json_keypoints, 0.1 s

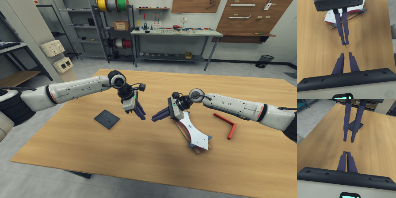R 489 -36 81, 1 72 -69, 100 -1 1, 6. L 490 30 106, 0 -37 -93, -100 -1 0, 20. Base. Head 0 44. Camera 152 0 564, 72 0 -69, 0 -100 0
{"right": {"points": [487.8, -122.9, 164.4, 476.0, -36.1, 81.3, 502.1, -36.3, 81.5]}, "left": {"points": [490.1, 74.4, 217.9, 470.5, 30.2, 106.3, 510.1, 30.4, 106.3]}, "base": [0.0, 0.0, 0.000], "head": [-0.002, 0.766]}

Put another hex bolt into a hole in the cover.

{"right": {"points": [480.0, -156.9, 164.2, 471.0, -80.5, 71.5, 491.1, -80.2, 72.0]}, "left": {"points": [495.2, 100.5, 239.8, 471.5, 60.8, 126.5, 519.3, 62.1, 126.1]}}
